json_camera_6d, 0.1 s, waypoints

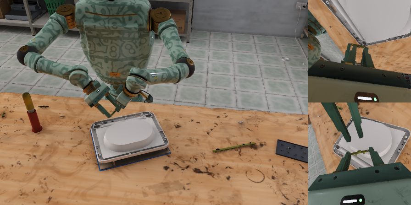R -183 35 1272, 67 72 20, -48 62 -62, 56. L -148 19 1232, -42 53 73, -42 60 -68, 20. Base. Camera 937, 0 -80 -60
{"right": {"position": [-0.183, 0.035, 1.272], "rotation": [0.569, -0.313, -0.761, -0.484, 0.620, -0.617], "gripper": 0.056}, "left": {"position": [-0.148, 0.019, 1.232], "rotation": [0.801, 0.598, 0.032, -0.422, 0.602, -0.678], "gripper": 0.020}, "base": [0.000, 0.000, 0.000]}

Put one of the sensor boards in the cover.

{"right": {"position": [-0.173, 0.036, 1.264], "rotation": [0.569, -0.405, -0.715, -0.434, 0.591, -0.680], "gripper": 0.052}, "left": {"position": [-0.152, 0.025, 1.238], "rotation": [0.796, 0.605, 0.024, -0.430, 0.592, -0.681], "gripper": 0.020}, "base": [0.000, 0.000, 0.000]}
